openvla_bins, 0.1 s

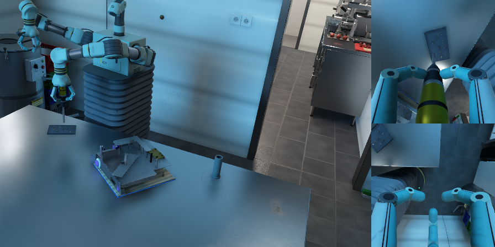R -892 -424 2086, -11 88 46, -65 -41 64, 36, tips 0 -26 133, 23 13 133, -22 13 133. L -648 -124 1897, -8 89 45, -47 -43 77, 28, tips 0 23 132, 19 -11 132, -19 -11 132. Base. Camera 1025, 11 -88 -46

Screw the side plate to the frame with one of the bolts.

128 128 128 128 128 128 65 128 128 128 128 128 128 128 128 128 126 128 132 128 131 129 24 128 128 128 128 128 128 128 128 128 128 128 128
